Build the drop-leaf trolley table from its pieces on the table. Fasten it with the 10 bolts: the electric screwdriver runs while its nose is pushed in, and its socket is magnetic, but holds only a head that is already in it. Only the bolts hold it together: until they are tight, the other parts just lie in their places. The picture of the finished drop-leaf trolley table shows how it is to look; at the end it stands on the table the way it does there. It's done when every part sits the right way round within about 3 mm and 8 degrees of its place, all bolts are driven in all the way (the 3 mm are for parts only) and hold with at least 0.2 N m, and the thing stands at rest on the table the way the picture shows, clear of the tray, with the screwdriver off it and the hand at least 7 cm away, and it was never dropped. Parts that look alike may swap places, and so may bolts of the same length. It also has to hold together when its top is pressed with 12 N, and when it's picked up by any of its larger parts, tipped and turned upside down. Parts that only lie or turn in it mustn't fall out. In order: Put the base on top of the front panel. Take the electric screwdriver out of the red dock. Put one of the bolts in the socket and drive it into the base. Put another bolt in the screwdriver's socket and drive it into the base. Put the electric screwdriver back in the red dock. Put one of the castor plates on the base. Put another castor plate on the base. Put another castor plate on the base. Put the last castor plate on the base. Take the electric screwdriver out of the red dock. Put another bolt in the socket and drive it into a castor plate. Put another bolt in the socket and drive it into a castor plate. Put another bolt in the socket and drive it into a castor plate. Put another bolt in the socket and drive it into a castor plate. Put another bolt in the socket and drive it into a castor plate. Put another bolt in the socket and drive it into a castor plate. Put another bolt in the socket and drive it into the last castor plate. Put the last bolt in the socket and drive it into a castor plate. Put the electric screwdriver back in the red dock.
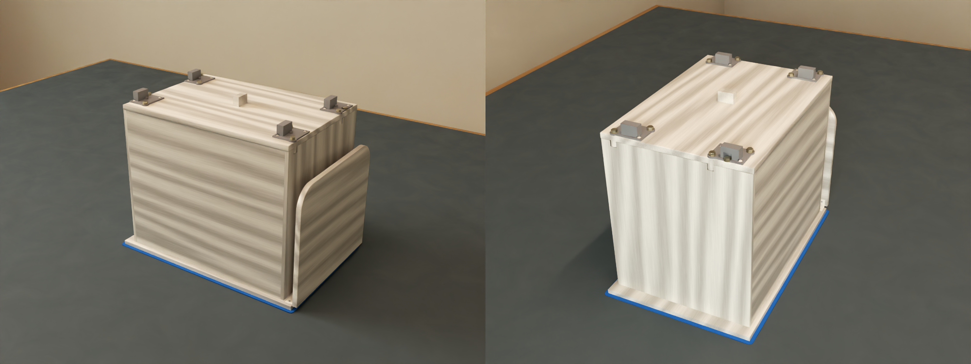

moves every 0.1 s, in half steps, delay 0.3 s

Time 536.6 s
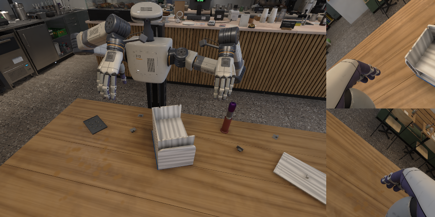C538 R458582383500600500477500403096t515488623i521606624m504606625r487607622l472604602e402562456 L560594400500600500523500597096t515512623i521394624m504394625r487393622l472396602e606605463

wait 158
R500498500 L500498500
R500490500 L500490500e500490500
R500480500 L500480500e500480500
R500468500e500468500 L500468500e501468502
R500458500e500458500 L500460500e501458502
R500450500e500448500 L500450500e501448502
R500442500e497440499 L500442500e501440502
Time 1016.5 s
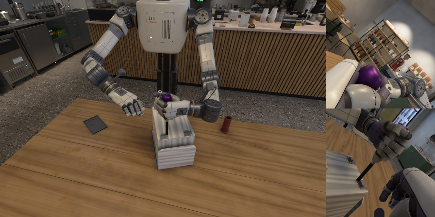C538 R474610374529594481579465449004t518533606i518561608m506543574r490540566l479539560e404588465 L493586377422492562561510578000t536435602i520465572m505466571r491468564l478469561e566606443

R448532537506528498500 L500458500499502503500
R441534545506532498500 L498448505492504501500
R436538549506534499500 L497458514485510500500
R434542550508536499500 L493476529478516499500
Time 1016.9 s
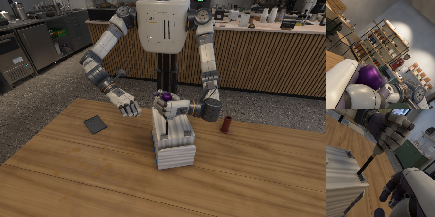C538 R469614378527594481572467439004t518533606i518561608m506543574r490540566l479539560e397590473 L493583376422490562562509578000t536435602i520465572m505466571r491468564l478469561e566606443

R432542551508536499500 L487496547471520497500
R432542551508536499500 L481504567467522499500
R432540551509538501500 L479508583465524500500
R432540551509538501500 L479510594464524498500
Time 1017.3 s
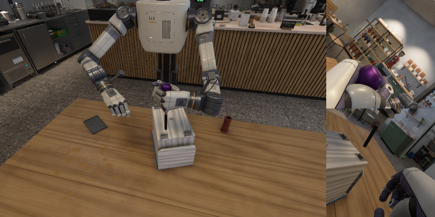C538 R455622387523595479555470422004t518533606i518561608m506543574r490540566l479539560e388594488 L492577380428498569567518572000t536435602i520465572m505466571r491468564l478469561e565604440

R432542549506536499500 L478512596464524498500l500489487
R432542549506536499500 L477514595464522498500
R430542550508538499500 L478518590467522499500m501489485
R429540552509538501500 L480518580467524499500
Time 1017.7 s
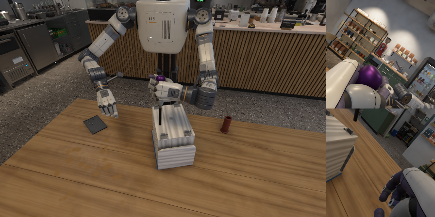C538 R441630397518596479533474409004t518533606i518561608m506543574r490540566l479539560e383596503 L489579397439516578578533554000t536435602i520465572m505466571r491468564l478469561e565607444

R428538555509536501500 L482520571465524500500
R424536556508534499500 L484526565464522498500
R422534557506534499500 L484530564466522497500
R419534559507534501500 L485536563466524497500
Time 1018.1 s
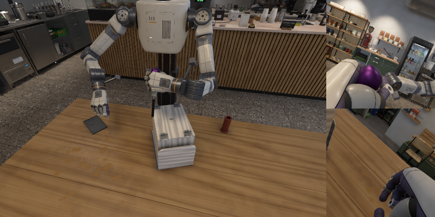C538 R427638407513597480508479403004t518533606i518561608m506543574r490540566l479539560e381598517 L485583415452534581585542532000t536435602i520465572m505466571r491468564l479469561e564610448

R419534559509534501500 L485538563465524500500
R420534556508536499500 L487544560465522500500l499490488
R423536555508536499500 L486550558465522500500m501489486
R428538550507536501500 L486554558464522498500
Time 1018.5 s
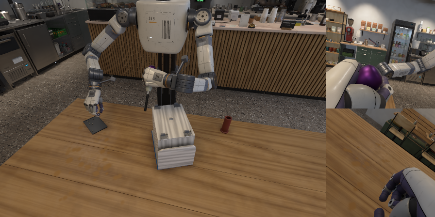C538 R411645419509598482485484403004t518533606i518561608m506543574r490540566l479539560e379595530 L482591427465553577588546508000t536435602i520465572m505466571r491468564l479469561e564612450

R435540545507536501500e510502533 L485558556464522498500
R447546538508536499500 L486562554467522499500
R462548527508534499500 L487562551469522498500t498495497
R478548516506528499500 L490558543471520499500
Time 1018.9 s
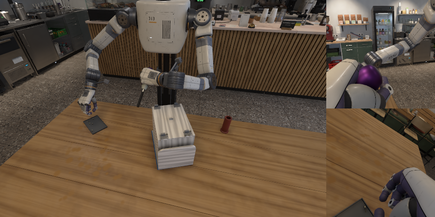C538 R396652429506599485461489409004t518533606i518561608m506543574r490540566l479539560e380594540 L480602439476571567588545484000t536435602i520465572m505466571r491468564l478469561e563614453

R488546507505522502500 L493548534474516500500
R494542502503512501500 L495536524480512500500
R498534501 L496524517487508499500m502489486
R500520500
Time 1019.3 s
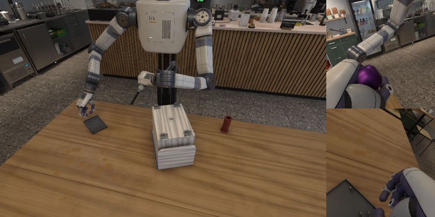C538 R388662435504599489442493419004t518533606i518561608m506543574r490540566l479539560e386600541 L478615448486583554584539463000t537435602i520465572m505466571r491468564l478469561e563616456

hold
R500500500 L500498500
hold
L500498500498500501500
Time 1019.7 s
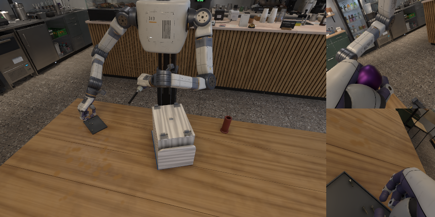C538 R388667435504599489439494421004t518533606i518561608m506543574r490540566l479539560e388603540 L477620451489587548582535456000t537435602i520465572m506466571r491468564l478469561e563616457

hold
Lr499490492
hold
Ll500489488
Lm501489486
R502502499
R503512497 Li502493481
R507524495
R507532495 Lt497494497
R507534495501500502500
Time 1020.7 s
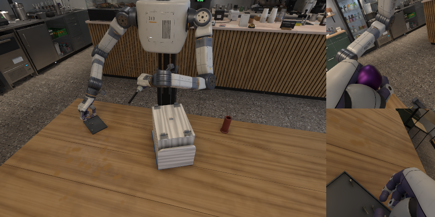C538 R388668435503599489439494421004t518533606i518561608m506543574r490540566l479539560e389603540 L477620451488587548582535456000t537435602i520465572m505466571r491468564l479469561e563616457

R504530498
R501524502
R501514502
hold
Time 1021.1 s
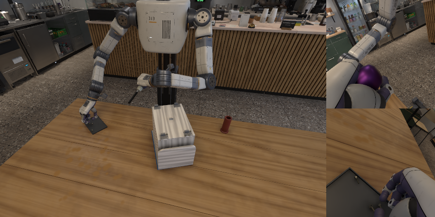C538 R389674434503599490439494421004t518533606i518561608m506543574r490540566l479539560e392607538 L477620451488587548582535456000t537435602i520465572m505466571r491468564l479469561e563616457

hold
Ll499490488
Lt497494496r499490491
R500502500
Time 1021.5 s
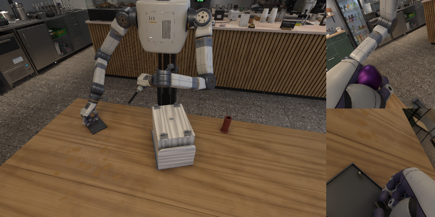C538 R389676434503599490439494421004t518533606i518561608m506543574r490540566l479539560e393607538 L477620451488587548582535456000t537435602i520465572m505466571r491468564l478469561e563616457

R500508500
R500512500 Ll500491489
R500512500 Lr499490492
R500510500
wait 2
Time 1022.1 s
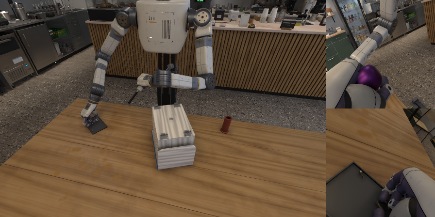C538 R389678434503599490439493421004t518533606i518561608m506543574r490540566l479539560e393608538 L477620451488587548582535456000t537435602i520465572m505466571r491468564l478469561e563616457

R500506500t500499502
hold
R500504500i499500500
Rt500500501i500499499
Rt500503499i500496498m500500499r500501499l500500499
Rt501504499i501495498m500500497r500500497l501500497
Rt501505498i501495498
Rt501504499i501496499m500500497r500500497l501501497 Li502492482
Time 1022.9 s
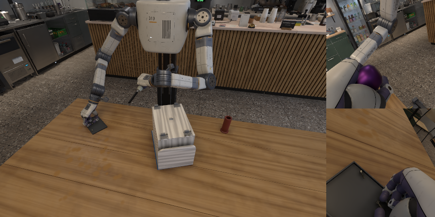C538 R389678434503599490439493421003t517534606i518560608m507543574r490540566l479539560e394608538 L477620451488587548582535456000t537435602i520465572m505466571r491468564l478469561e563616457

Rm500500497r500500497l501501497 Lt497495497
R500502500t500502500i500498500m500500497
R500504500t500502500i500498500m500500497r500500497l500500498
Rt500500501i500499500m500500497r500501497l500500498
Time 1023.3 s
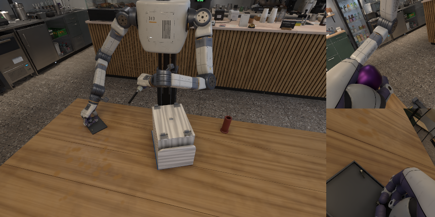C538 R389679434503599490439494421000t518539604i519555606m507543570r490540562l479539556e394608538 L477620451488587548582535456000t537435602i520465572m505466571r491468564l478469561e563616457

Rt499497503i499503502l500501499
Rt500498502i500501501m500501501r500501501l500501501
R500506500t500500501i500499500m500501501r500501501
Rt500502500i500497499m500501500r500501500l500500501
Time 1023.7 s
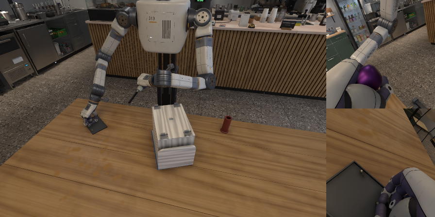C538 R389678434503599490439493421000t518540604i519554606m507543566r490541559l479540553e394608538 L477620451488587548582535456000t536435601i520465572m505466571r491468564l478469561e563616457

R501504502t500503499i500496498m500500498r500501498l500500498
Rm500500497r500501497 Lt498495498
Ri500497499l500501498
Rt500501501i500498500m500500499r500500499 Lm502489487
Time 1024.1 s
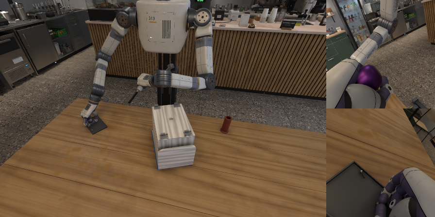C538 R389678434503599490439493421000t518540604i519554606m507544567r490542559l479541554e394608538 L477620451488587548582535456000t536435601i520465572m505466571r491468564l478469561e563616457

Rm500500501r500500501l500500501
R500506500m500500502
Rt500501500r500500502l501499502
Rm500500502 Ll501491488
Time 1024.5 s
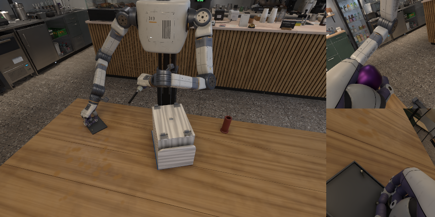C538 R389678434503599490439493421000t518540604i519554606m507544564r490542557l478541552e394608538 L477620451488587548582535456000t537435602i520465572m506466571r491468564l478469561e563616457

Rr500499501 Lm501489486
R500504500m500500502r500499501l500500501
R500498500r500499501 Lt497494496
R500494500m500500502r500500502l500500501
R500488500t500502500
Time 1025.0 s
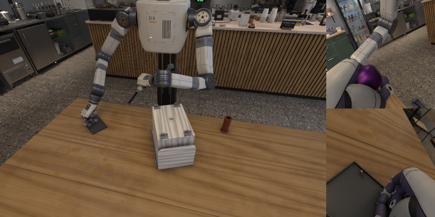C538 R389678433503599489439493421000t518540604i519554607m507544567r490542559l479540554e394608538 L477620451488587548582535456000t537435602i520465572m506466571r491468564l479469561e563616457

R498484501i500497499r500500501l501499501 Lr498490493
R498484501t501503499
R500488500t501504498i501496498 Ll500491489
Rt501505497i501495497m500500499r500500499l500501499 Lr499490492
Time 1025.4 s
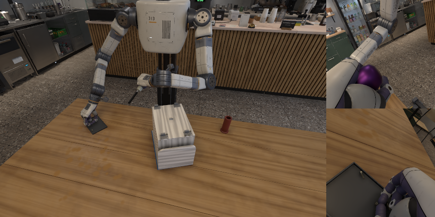C538 R389677433503599490439494421000t518540605i519553607m507544569r490541561l479540555e393608538 L477620450488587548582535456000t537435602i520465572m506466571r491468564l479469561e563616457

Rt501506497
Rt501507497i501494497m500500498r500500498
Rt501507496l500500499 Lm501489486
Rt501508496i502493496r500501498
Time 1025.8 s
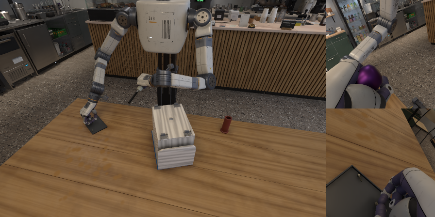C538 R389675433503599490439494421000t518540605i519553607m507544568r490541561l479540555e393607538 L477620451488587548582535456000t537435602i520465572m506466571r491468564l479469561e563616457

R500494500t501509495i502492495m500500499l500500499 Lt497495497
R498482501i501491495m500500498l500501499
R499470503500498500500t501510494r499500499l500501499
R500462500501492497500i498491494r499500499l500501499
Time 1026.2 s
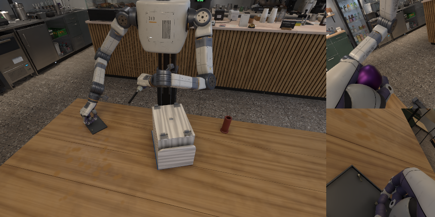C538 R389675433503599490439494421000t518541606i520553608m507544567r490542559l479540554e392607538 L477620451488587548582535456000t537435602i520465572m505466571r491468564l478469561e563616457

R506460498502484495500t503511493m500501499r500501498l500500499
R510462493502476495500t503509494i497493495
R518464490501472493500t505506496i499495497
R522466486503470492500t504503498i498498499m500499501r500499501l501499501
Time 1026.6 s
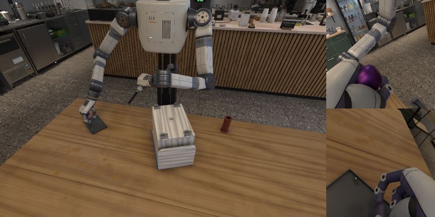C538 R389669434504599490442494419000t515541606i522552607m507544565r490542558l478541553e388603539 L477620451488587548582535456000t536435602i520465572m505466571r491468564l478469561e563616457

R532466482503468492500t504503498m500499503r500499503l501499502
R537468480503468492500m499499504r500499504l501499503
R543470477503470492500 Ll499491489
R546470476503470492500t501505497i501496498
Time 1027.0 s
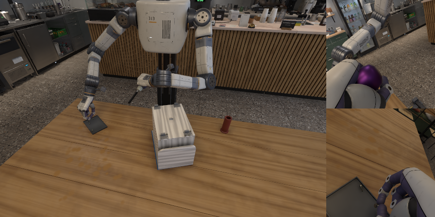C538 R393662432510599494459498409000t516541606i519553608m507544565r490542558l478541553e380595536 L477620451488587548582535456000t536435602i520465572m505466571r491468564l478469561e563616457

R550470474503470492500t501506497
R552472474503470492500t501507496i501495497r500500499l500500499
R554474473503468492500i501494497m500500499
R553476471501468493500t501508495i501494496 Ll500491488
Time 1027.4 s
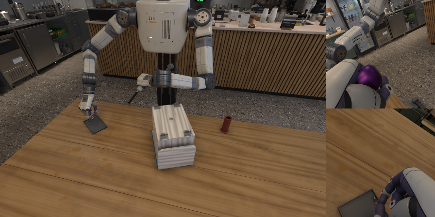C538 R403656427516599498479502402000t519540606i519553608m506544568r490542561l479540555e377592530 L477620451488587548582535456000t536435602i520465572m505466571r491468564l478469561e563616457

R551474472501470493500i501493496m500500498r500500499l500501499
R549472472503470492500t501509495
R548472475503470492500t501510494i501492495r500500498l500501499
R546472476503468492500m500501499l500500499 Lr499490491
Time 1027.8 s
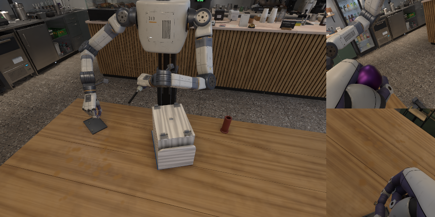C538 R413651422520598504501504400000t519541606i519553608m506544567r490542560l479540554e377592521 L477620451488587548582535456000t536435602i520465572m505466571r491468564l478469561e563616457

R544470477503470492500t501511493i502491494m500501498r499501498
R546468476503470492500i502490494l500500499
R546468476503470492500t501512492
R547468473503468492500i502489493m500500499r500501499l500501499
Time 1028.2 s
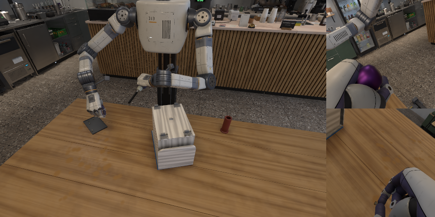C538 R423645417523597511522506403000t519541606i519553608m506544566r490542558l478541553e378593512 L477620451488587548582535456000t536435602i520465572m505466571r491468564l478469561e563616457

R549468472501468493500t501513492m500500499 Lr499490492
R549468472501470493500l500501499 Lt498495498l501491488
R547468473503470492500m500500499r500500499
R547468473503470492500
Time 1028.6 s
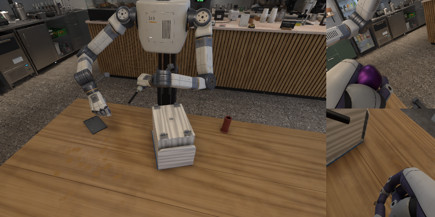C538 R432639412525595518543506410000t518541606i519553608m506545564r490543557l478541552e382594501 L477620451488587548582535456000t536435602i520465572m505466571r491468564l478469561e563616457

R547466473503470492500
R545466474503470492500
R543468477503470492500
R542470480501470493500
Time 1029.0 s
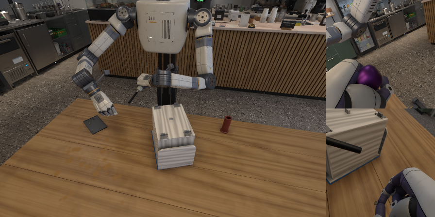C538 R442632407526593525561505421000t518541606i519553608m506545563r490543556l478542551e388594488 L477620451488587548582535456000t537435603i520465572m505466571r491468564l479469561e563616457

R536474482501470493500t502513491 Ll500491488
R530476485502472495500 Lt497495496
R525478487502474495500
R520482491502478495500 Lm501489485
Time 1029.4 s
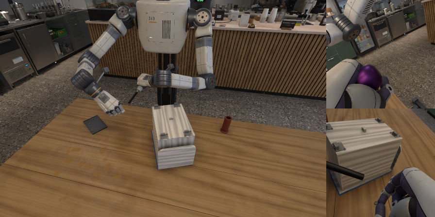C538 R451626403524592532577502436000t518541606i519553608m506545563r490543556l478542551e395592477 L477620451488587548582535456000t537435603i520465572m505466571r491468564l479469561e563616457

R514488498502482495500 Lt497495497i501492481
R514490507
R512490517500496500500
R512492523
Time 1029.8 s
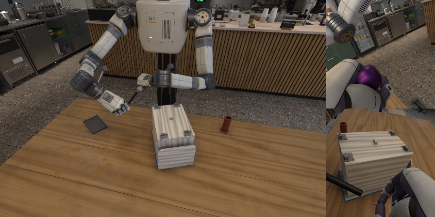C538 R455622401522590537587500450000t518541606i519553608m506545563r490543556l478542551e400589469 L477620450488587548582535456000t537435601i520465572m505466571r491468564l478469561e563616457

R509494520 Ll499489488
R505498511502500499500
R502498504 Lt498495498
Lm502489486
